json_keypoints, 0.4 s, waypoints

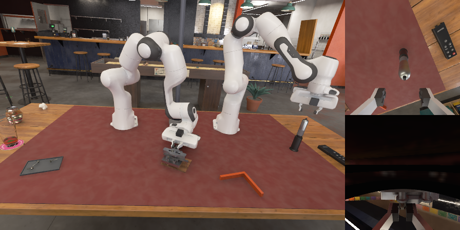R 384 -23 61, 88 -42 -24, 43 90 0, 11. L 273 708 257, -1 0 -100, 50 87 0, 55. Camera 1167 -93 597, -91 5 -41, 3 100 6
{"right": {"points": [278.3, 26.5, 89.7, 377.2, -37.3, 61.4, 390.3, -9.5, 61.4]}, "left": {"points": [273.7, 707.7, 376.6, 291.5, 740.2, 256.5, 254.0, 675.6, 256.7]}}

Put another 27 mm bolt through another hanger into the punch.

{"right": {"points": [278.3, 26.3, 87.8, 374.2, -43.6, 59.4, 393.3, -3.2, 59.5]}}
